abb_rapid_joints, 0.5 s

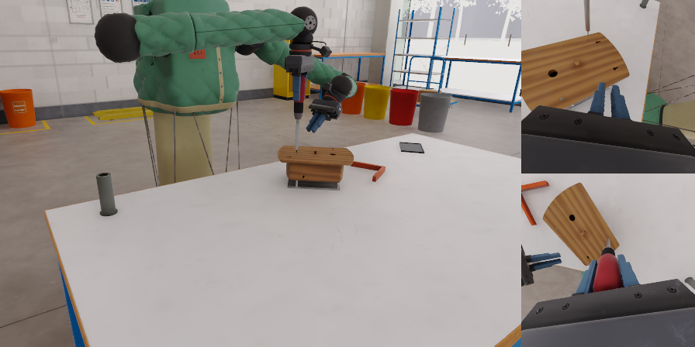R joints 90 26 -85 109 -89 95 -125, 674 51 303, 0 0 -100, 48 -87 0, 35. L joints 23 64 -35 130 -87 54 -37, 572 203 163, 13 -76 -64, -98 -17 0, 12. Torso joints 682. Camera 1578 -706 477, -78 53 -34, 56 83 1
T_ROB_R: MoveAbsJ [89.7,25.6,-84.6,109.5,-89.0,94.8,-125.1], vmax, fine, tool0;
T_ROB_R: g_MoveTo 35.0;
T_ROB_L: MoveAbsJ [22.9,64.5,-35.0,129.9,-86.7,54.4,-36.7], vmax, fine, tool0;
T_ROB_L: g_MoveTo 11.8;
Set_torso [681.7];

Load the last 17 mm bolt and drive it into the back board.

T_ROB_R: MoveAbsJ [89.3,25.7,-85.0,109.5,-89.6,94.3,-125.2], vmax, fine, tool0;
T_ROB_R: g_MoveTo 25.1;
T_ROB_L: MoveAbsJ [22.9,64.4,-35.0,129.9,-86.8,54.3,-36.7], vmax, fine, tool0;
